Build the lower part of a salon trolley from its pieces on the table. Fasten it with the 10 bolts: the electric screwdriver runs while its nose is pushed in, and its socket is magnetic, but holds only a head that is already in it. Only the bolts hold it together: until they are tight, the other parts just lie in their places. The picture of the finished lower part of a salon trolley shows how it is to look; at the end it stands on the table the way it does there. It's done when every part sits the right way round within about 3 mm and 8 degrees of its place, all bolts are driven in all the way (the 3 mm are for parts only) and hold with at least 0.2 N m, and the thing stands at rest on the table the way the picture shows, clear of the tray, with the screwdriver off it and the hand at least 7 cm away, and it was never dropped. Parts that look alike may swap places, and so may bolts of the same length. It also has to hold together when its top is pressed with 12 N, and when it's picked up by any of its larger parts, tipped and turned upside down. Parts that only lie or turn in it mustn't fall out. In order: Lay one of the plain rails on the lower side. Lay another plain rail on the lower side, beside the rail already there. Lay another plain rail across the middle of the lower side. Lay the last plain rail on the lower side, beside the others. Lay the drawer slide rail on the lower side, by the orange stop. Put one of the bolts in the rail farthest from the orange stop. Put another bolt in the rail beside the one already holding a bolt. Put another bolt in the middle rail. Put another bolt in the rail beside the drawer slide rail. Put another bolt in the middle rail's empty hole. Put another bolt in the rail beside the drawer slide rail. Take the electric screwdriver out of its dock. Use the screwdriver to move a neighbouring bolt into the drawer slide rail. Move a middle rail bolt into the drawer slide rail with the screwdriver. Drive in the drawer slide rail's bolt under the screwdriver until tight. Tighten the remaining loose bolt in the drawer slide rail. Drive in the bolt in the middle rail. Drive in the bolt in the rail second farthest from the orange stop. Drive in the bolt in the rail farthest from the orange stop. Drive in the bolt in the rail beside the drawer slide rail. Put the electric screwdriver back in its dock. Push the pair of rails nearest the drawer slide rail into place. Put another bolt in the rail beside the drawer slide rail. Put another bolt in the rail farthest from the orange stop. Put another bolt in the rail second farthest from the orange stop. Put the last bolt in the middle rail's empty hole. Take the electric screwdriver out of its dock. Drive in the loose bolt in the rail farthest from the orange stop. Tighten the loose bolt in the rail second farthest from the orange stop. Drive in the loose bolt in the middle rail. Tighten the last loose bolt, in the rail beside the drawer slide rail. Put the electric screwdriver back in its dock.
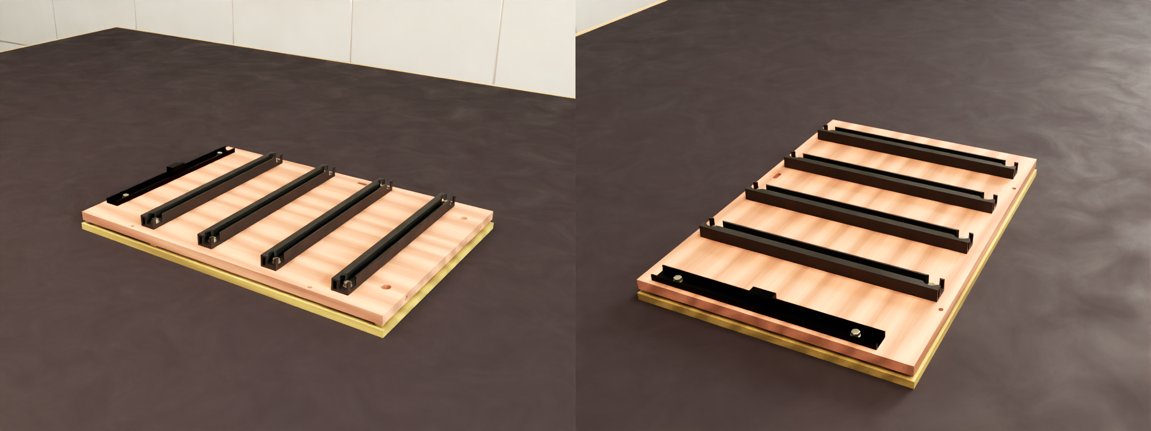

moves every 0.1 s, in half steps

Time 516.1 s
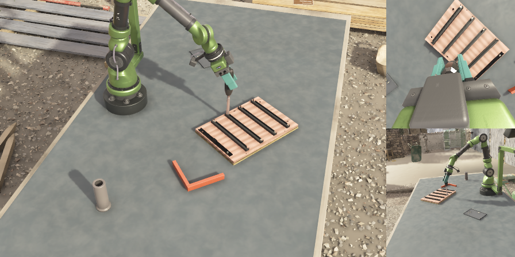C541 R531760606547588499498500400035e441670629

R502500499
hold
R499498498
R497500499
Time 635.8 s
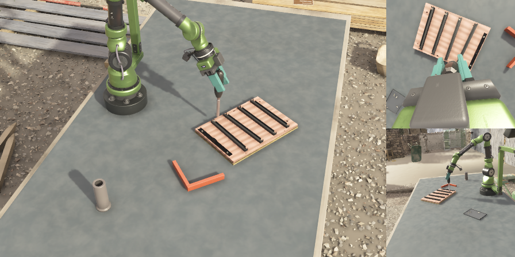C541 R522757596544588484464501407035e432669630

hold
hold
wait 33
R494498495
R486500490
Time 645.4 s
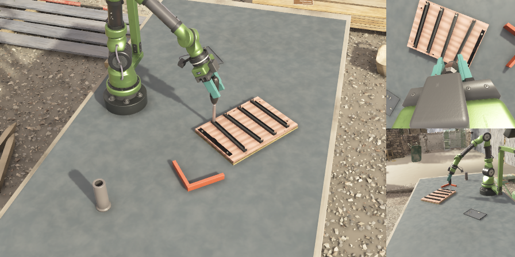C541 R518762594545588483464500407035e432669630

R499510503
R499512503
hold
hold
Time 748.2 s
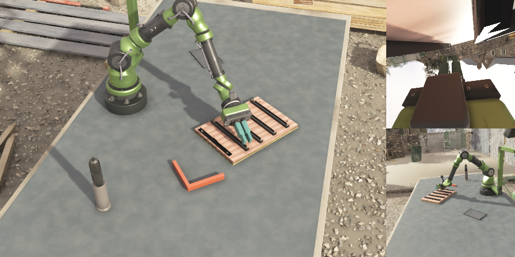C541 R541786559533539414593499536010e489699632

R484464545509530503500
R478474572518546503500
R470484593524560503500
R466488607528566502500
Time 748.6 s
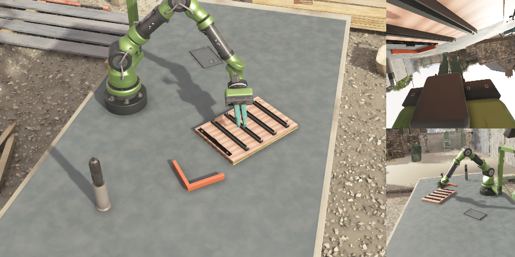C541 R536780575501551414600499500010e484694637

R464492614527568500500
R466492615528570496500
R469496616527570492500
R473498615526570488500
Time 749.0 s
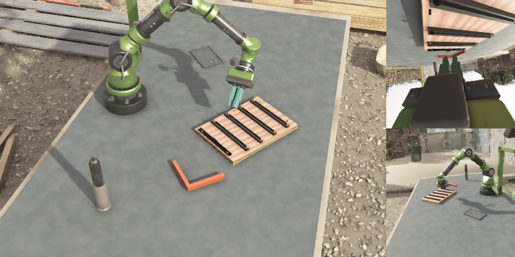C541 R530779596469566431591499458010e485695640

R477500616523570487500
R480500617520572483500
R480502617517572482500
R482502619516570478500
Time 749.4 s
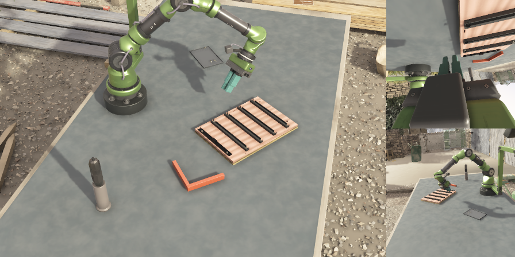C541 R525779624450580468554500416010e485695641

R484504618513570475500
R484504616509572474500
R483506614507572475500
R485506614502570474500
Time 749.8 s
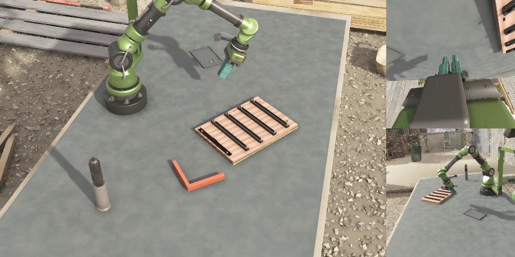C541 R521780648458591497506500400010e479689643

R489508612500570473500
R490512610496570474500
R491518607492570475500
R491522605490568476500
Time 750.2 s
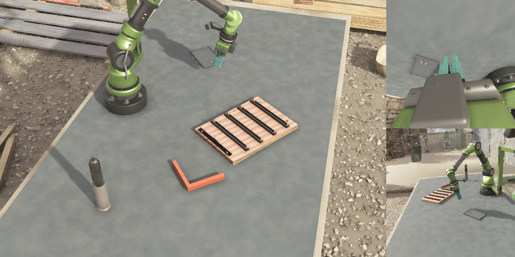C541 R519783672478597509457499410010e470684649

R490524602489568476500
R490524597485566479500e470498551
R492522595482564483500e481508548
R493526578485552486500e495514539
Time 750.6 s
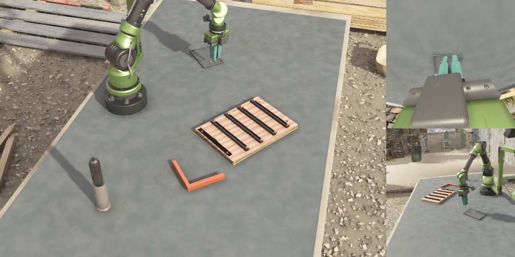C541 R516788692496600504421499439010e464683660

R496534554489538491500e508518531
R499532530494522494500
R499526511e513512507
R498516501500502500500
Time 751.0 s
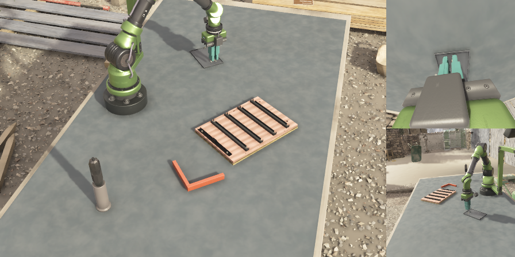C541 R516794697500600500413499450010e466687665

hold
R500502500
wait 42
R500500500500500500504
R497500503500496500500
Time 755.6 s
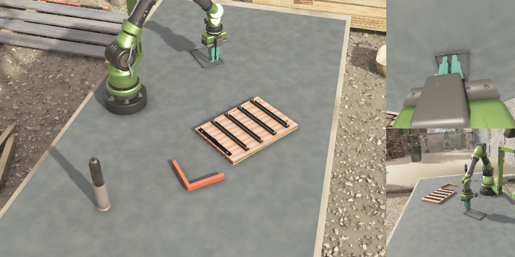C541 R516795697499600500413499450012e467687665

R494502508500492500500
R488506516500486500497e508502493
R484508524500478500500
R483510526500476500500e513506494
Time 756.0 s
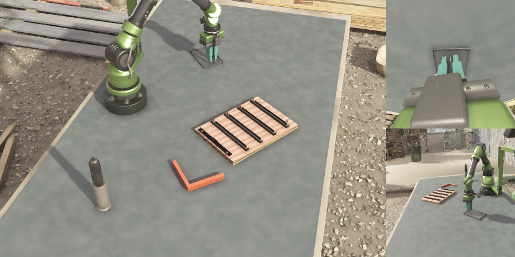C541 R513796701499600500420499439014e468688664

R483512526500476500500
R487514519500484500500
R493514511500492500500
R497512503
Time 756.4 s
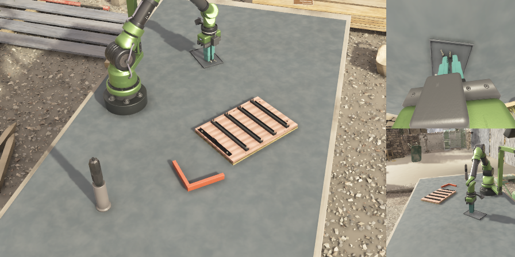C541 R511799704499600499427499432012e469689665

R498510501
hold
hold
R500500500500500500496
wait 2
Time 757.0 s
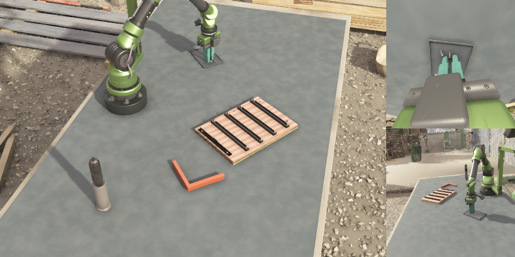C541 R511800704499600499427499432012e470690665

hold
hold
R500500500500500500497
hold
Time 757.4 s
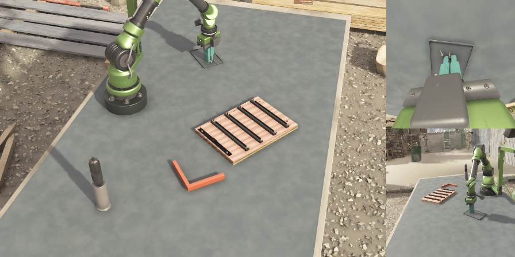C541 R511800704499600499427499432006e470690665

hold
R500500500500500500504
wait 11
R503498503
R504496507
R502498508
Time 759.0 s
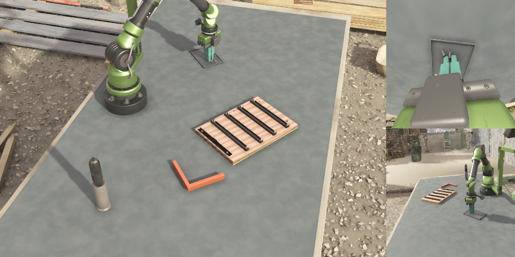C541 R511799705499600499427499432006e470690666

R500502506500500500514
R499504503500500500506
hold
R500500500
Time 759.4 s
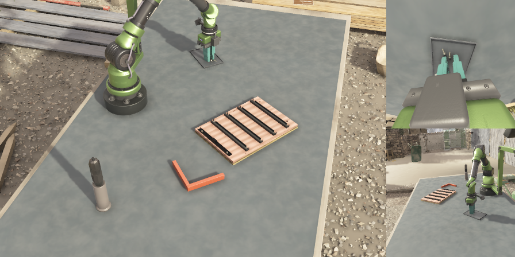C541 R511800706499600499427499432012e470690666

hold
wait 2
R500496500
R501490497
R506484494500500500503
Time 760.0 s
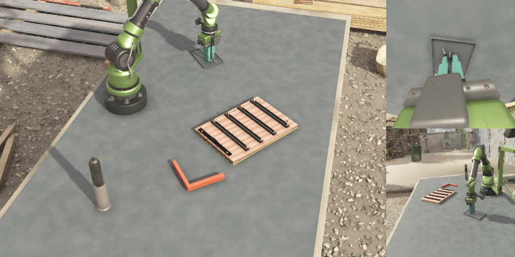C541 R511799705499600499427499432012e469690666

R513480488
R521482481
R525486473
R524492476500500500495
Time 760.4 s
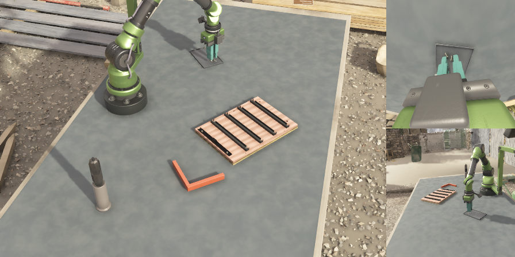C541 R514796702499600499427499432015e470689663

R516494483
hold
R501498497500500500505
hold
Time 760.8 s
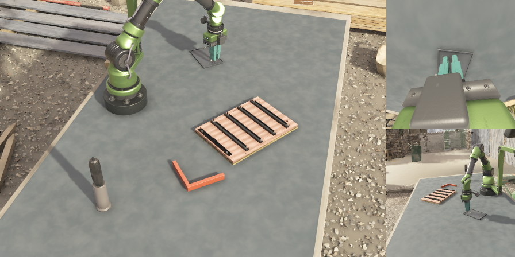C541 R517795699499600499427499432010e470688662

hold
R500500500
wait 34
R497502505500502500500
R495504510500506500500
R487508519500514500500
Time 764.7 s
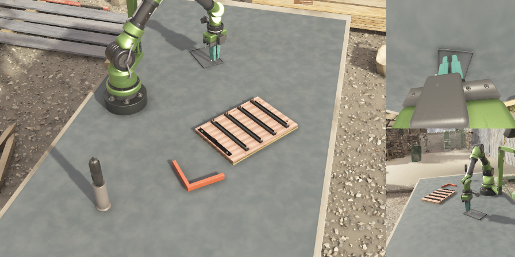C541 R517795700499600499425499433010e470689662

R480510525500520500500
R477512526500522500500
R480514523500520500500e499506511
R486516517500514500500
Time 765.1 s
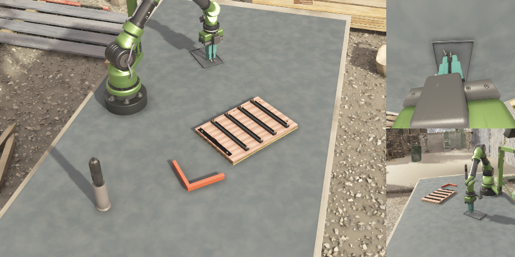C541 R512797705499600499416499445010e469690666

R494514508500508500500e508506500
R497510505
R500508500
hold
